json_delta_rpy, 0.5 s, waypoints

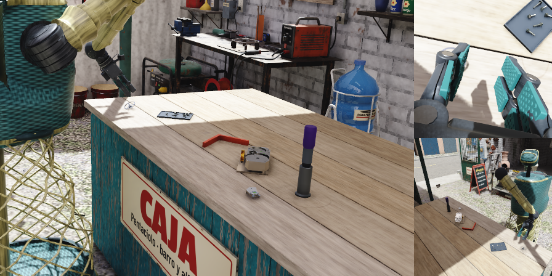R 518 260 103, 62 -6 -78, -10 -100 0, 46. Base. Camera -352 -1967 643, 48 82 -30, 87 -49 6

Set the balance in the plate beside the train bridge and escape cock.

{"arm": {"position": {"x": -23.6, "y": 46.3, "z": -59.8}, "rotation": {"roll": -0.1, "pitch": -5.8, "yaw": 5.8}}}
